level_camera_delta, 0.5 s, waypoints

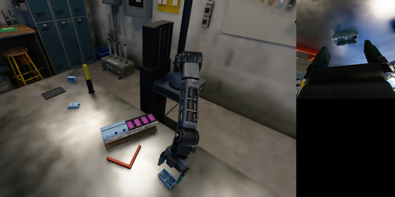R 108 649 322, -26 94 -23, 68 1 -73, 94. Base. Camera 1476, 1 62 79, 100 -2 0

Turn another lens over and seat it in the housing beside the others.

R492518492481501521500 B500500500
